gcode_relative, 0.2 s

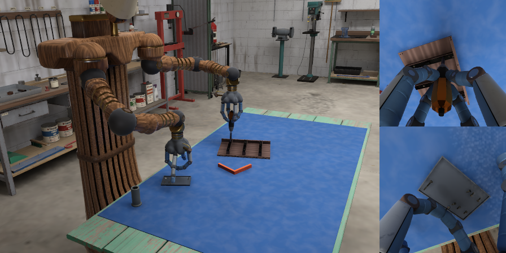R 447 -70 53, 0 0 -100, -95 -31 0, 0, tips 0 -6 162, 129 0 170, 0 7 162, -131 0 169. L 509 462 177, 1 -6 -100, -70 71 -5, 25, tips 0 21 179, 22 0 178, 0 -23 179, -21 0 178. Base. Camera 1338 -1447 866, -48 81 -33, 87 50 -3

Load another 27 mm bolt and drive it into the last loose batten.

T1 G91 G1 X0.3 Y-0.4 Z-0.2 A0.0 B0.0 C0.0 S0.3
T2 G91 G1 X0.6 Y-5.6 Z4.5 A1.7 B-0.2 C-0.1 S9.6
